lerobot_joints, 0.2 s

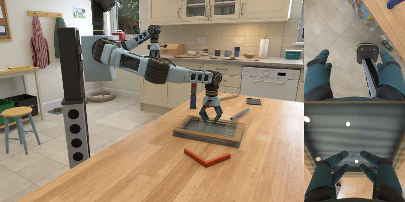R joints 70 47 -80 68 -98 75 60, 574 -314 62, 7 8 -99, -78 63 0, 26, tips 19 -21 131, 19 21 131, -19 21 131, -19 -21 131. L joints 73 61 -51 113 92 -115 140, 423 271 287, 0 0 -100, 0 -100 0, 112, tips 19 66 131, 19 -66 131, -19 -66 131, -19 66 131. Torso joints 677. Base. Camera 45 -1326 485, 21 94 -28, 98 -22 -1
{"right_j1.pos": 70.0, "right_j2.pos": 46.7, "right_j3.pos": -80.4, "right_j4.pos": 68.4, "right_j5.pos": -97.9, "right_j6.pos": 74.7, "right_j7.pos": 59.6, "right_grip.pos": 23, "right_thumb_x.pos": 18.8, "right_thumb_y.pos": -21.1, "right_thumb_z.pos": 130.9, "right_index_x.pos": 18.6, "right_index_y.pos": 21.0, "right_index_z.pos": 131.1, "right_middle_x.pos": -18.6, "right_middle_y.pos": 20.7, "right_middle_z.pos": 131.2, "right_ring_x.pos": -18.6, "right_ring_y.pos": -21.1, "right_ring_z.pos": 131.1, "left_j1.pos": 73.0, "left_j2.pos": 60.5, "left_j3.pos": -50.9, "left_j4.pos": 113.1, "left_j5.pos": 91.7, "left_j6.pos": -115.4, "left_j7.pos": 140.1, "left_grip.pos": 100, "left_thumb_x.pos": 18.6, "left_thumb_y.pos": 66.1, "left_thumb_z.pos": 131.0, "left_index_x.pos": 18.6, "left_index_y.pos": -66.1, "left_index_z.pos": 131.0, "left_middle_x.pos": -18.6, "left_middle_y.pos": -66.1, "left_middle_z.pos": 131.0, "left_ring_x.pos": -18.6, "left_ring_y.pos": 66.1, "left_ring_z.pos": 131.0, "t1.pos": 676.9, "forward.pos": 0.0, "left.pos": 0.0, "turn_left.pos": 0.0}

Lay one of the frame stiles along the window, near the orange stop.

{"right_j1.pos": 70.5, "right_j2.pos": 47.0, "right_j3.pos": -80.2, "right_j4.pos": 69.0, "right_j5.pos": -97.8, "right_j6.pos": 75.3, "right_j7.pos": 59.9, "right_grip.pos": 23, "right_thumb_x.pos": 18.8, "right_thumb_y.pos": -21.7, "right_thumb_z.pos": 131.0, "right_index_x.pos": 18.6, "right_index_y.pos": 20.9, "right_index_z.pos": 131.1, "right_middle_x.pos": -18.6, "right_middle_y.pos": 21.1, "right_middle_z.pos": 131.3, "right_ring_x.pos": -18.6, "right_ring_y.pos": -20.9, "right_ring_z.pos": 131.5, "left_j1.pos": 73.0, "left_j2.pos": 60.5, "left_j3.pos": -50.9, "left_j4.pos": 113.1, "left_j5.pos": 91.7, "left_j6.pos": -115.4, "left_j7.pos": 140.1, "left_grip.pos": 100, "left_thumb_x.pos": 18.6, "left_thumb_y.pos": 66.1, "left_thumb_z.pos": 131.0, "left_index_x.pos": 18.6, "left_index_y.pos": -66.1, "left_index_z.pos": 131.0, "left_middle_x.pos": -18.6, "left_middle_y.pos": -66.1, "left_middle_z.pos": 131.0, "left_ring_x.pos": -18.6, "left_ring_y.pos": 66.1, "left_ring_z.pos": 131.0, "t1.pos": 676.9, "forward.pos": 0.0, "left.pos": 0.0, "turn_left.pos": 0.0}
